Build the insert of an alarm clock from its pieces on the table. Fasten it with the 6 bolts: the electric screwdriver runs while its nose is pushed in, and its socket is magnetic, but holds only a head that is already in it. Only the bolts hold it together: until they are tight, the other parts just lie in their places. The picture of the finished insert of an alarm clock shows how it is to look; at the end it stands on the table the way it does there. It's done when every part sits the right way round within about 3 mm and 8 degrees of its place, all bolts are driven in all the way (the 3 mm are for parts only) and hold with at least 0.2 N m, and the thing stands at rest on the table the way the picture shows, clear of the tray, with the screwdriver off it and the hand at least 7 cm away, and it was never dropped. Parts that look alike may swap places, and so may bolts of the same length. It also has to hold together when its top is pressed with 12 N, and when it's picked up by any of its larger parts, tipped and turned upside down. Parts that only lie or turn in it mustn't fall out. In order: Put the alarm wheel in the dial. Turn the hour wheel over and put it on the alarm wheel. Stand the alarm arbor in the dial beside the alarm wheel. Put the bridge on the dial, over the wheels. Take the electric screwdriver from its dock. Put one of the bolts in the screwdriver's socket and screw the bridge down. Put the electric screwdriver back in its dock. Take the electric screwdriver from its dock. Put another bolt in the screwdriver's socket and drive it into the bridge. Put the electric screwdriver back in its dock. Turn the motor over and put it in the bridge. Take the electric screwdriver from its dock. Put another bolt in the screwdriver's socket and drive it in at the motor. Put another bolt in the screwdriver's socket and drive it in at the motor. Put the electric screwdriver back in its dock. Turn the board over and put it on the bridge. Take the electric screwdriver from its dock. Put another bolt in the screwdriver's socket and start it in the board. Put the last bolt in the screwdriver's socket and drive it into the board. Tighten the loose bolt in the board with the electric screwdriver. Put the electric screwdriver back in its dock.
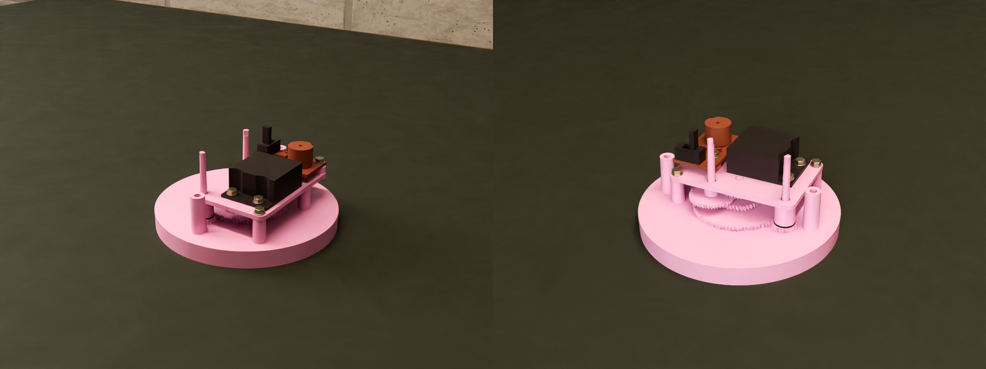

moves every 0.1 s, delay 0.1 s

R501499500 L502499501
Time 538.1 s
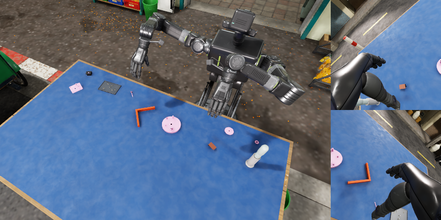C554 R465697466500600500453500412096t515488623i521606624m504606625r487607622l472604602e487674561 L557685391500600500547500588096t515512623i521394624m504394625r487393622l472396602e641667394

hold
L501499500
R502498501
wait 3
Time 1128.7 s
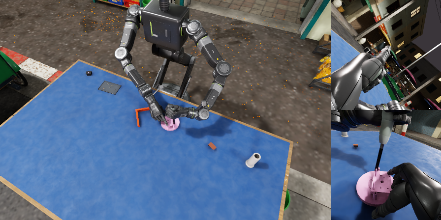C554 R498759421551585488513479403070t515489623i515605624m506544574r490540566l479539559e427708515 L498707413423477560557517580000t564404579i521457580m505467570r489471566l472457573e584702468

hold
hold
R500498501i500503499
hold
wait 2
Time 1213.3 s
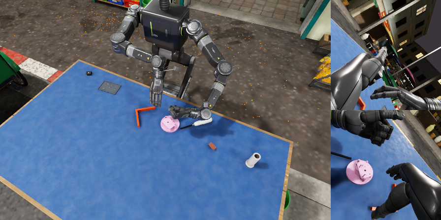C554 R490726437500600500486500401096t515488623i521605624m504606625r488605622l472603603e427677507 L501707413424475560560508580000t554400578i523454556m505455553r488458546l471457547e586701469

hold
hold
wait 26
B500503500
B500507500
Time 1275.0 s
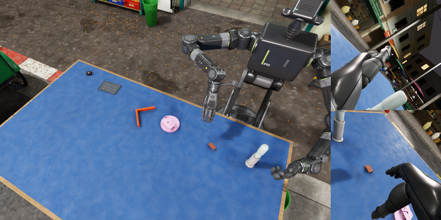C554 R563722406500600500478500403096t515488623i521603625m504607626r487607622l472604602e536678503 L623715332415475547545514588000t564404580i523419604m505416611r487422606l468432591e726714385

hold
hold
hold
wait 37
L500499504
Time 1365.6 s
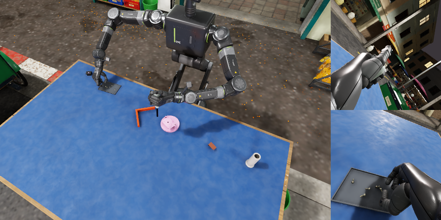C554 R385760499528594482445500416005t517532606i518562608m506543574r490540566l478539560e410681594 L477681414414478546544512589000t565405579i522453586m505460580r489463575l471452575e600706441

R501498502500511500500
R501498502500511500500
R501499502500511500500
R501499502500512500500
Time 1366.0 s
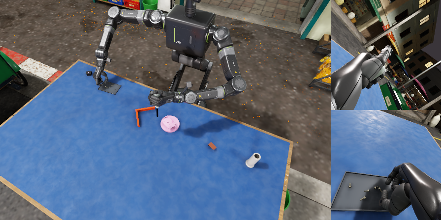C554 R384760499525594477433500426005t517532606i518562608m506543574r490540566l478539560e411680595 L477681414414478546544512589000t565405579i522453586m505460580r489463575l471452575e600706441

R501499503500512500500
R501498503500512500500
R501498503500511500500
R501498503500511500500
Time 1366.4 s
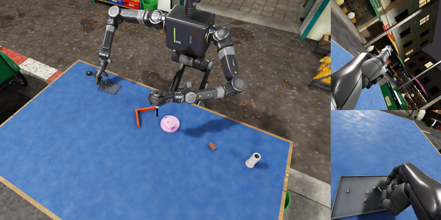C554 R384760500521594474422500438005t517532606i518562608m506543574r490540566l478539560e411680597 L477681414414478546544512589000t565405579i522453586m505460580r489463575l471452575e600706441

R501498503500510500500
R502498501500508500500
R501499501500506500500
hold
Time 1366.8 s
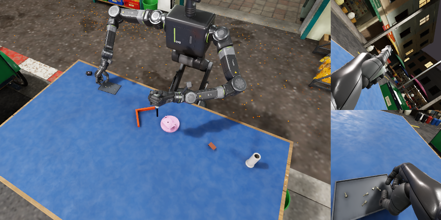C554 R384760501517594471414500449005t517532606i518562608m506543574r490540566l478539560e411680597 L477681414414478546544512589000t565405579i522453586m505460580r489463575l471452575e600706441

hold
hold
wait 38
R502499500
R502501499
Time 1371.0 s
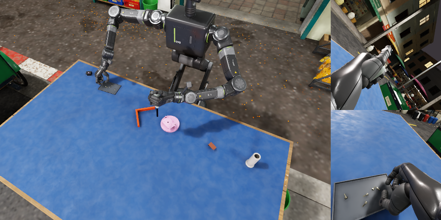C554 R384760501517594471413500450005t517532606i518562608m506543574r490540566l478539560e411680597 L477681414414478546544512589000t565405579i522453586m505460580r489463575l471452575e600706441

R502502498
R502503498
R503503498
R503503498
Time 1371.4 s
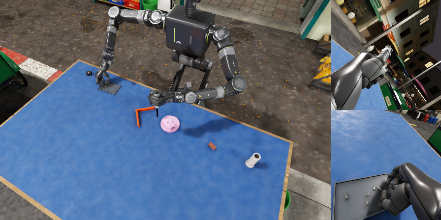C554 R385762500517594471413500450005t517532606i518562608m506543574r490540566l478539560e411681596 L477681414414478546544512589000t565405579i522453586m505460580r489463575l471452575e600706441

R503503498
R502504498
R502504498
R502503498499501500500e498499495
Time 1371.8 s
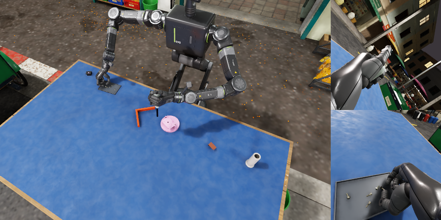C554 R385764499517594471413500450005t517532606i518562608m506543574r490540566l478539560e410682594 L477681414414478546544512589000t565405579i522453586m505460580r489463575l471452575e600706441

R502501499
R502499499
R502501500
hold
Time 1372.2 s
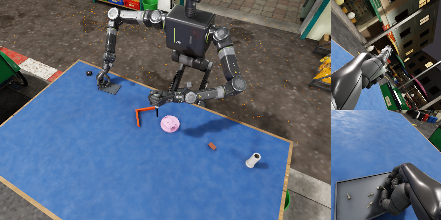C554 R386765498517594470413500451005t517532606i518562608m506543574r490540566l478539560e410682593 L477681414414478546544512589000t565405579i522453586m505460580r489463575l471452575e600707441

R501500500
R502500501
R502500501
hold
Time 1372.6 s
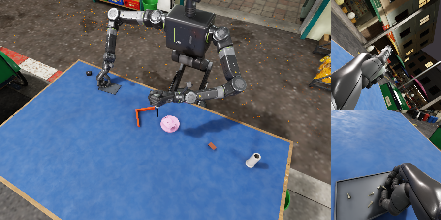C554 R386766498517594470413500451005t517532606i518562608m506543574r490540566l478539560e410682593 L477681414414478546544512589000t565405579i522453586m505460580r489463575l471452575e600707441

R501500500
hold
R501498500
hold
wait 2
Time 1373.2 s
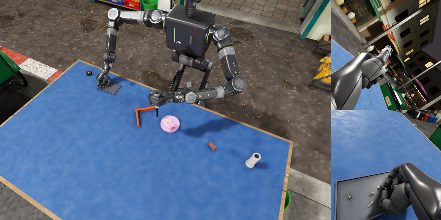C554 R386766498517594470413500451005t517532606i518562608m506543574r490540566l478539560e410682593 L477681414414478546544512589000t565405579i522453586m505460580r489463575l471452575e600707441

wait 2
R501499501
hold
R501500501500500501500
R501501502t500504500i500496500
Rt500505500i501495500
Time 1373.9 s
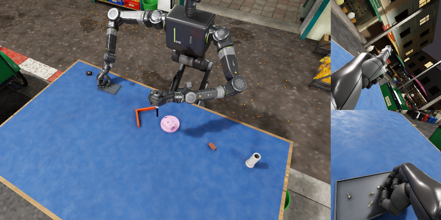C554 R386766498516594470413499451004t518533606i518561608m506543574r490540566l478539560e410682593 L477681414414478546544512589000t565405579i522453586m505460580r489463575l471452575e600707441

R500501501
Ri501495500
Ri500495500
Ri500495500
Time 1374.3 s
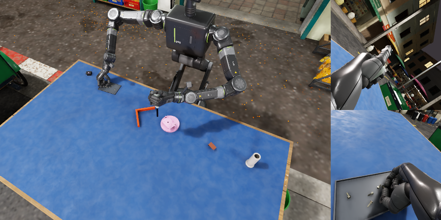C554 R385766498516594470413499451000t518537606i519555608m506543574r490540566l478539560e410682593 L477681414414478546544512589000t565405579i522453586m505460580r489463575l471452575e600707441

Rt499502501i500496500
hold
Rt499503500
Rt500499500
